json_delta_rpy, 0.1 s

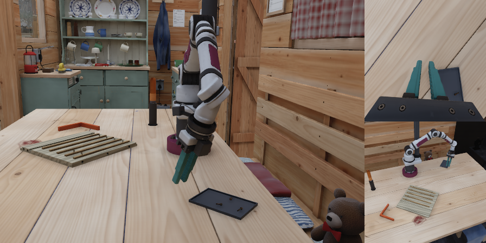R 85 430 823, 25 -28 -93, -83 -55 -6, 16. Camera 188 1221 1149, -13 -97 -22, -99 12 2

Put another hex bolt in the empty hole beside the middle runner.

{"arm": {"position": {"x": -18.3, "y": 8.3, "z": -2.7}, "rotation": {"roll": -1.9, "pitch": -0.8, "yaw": 3.3}}}
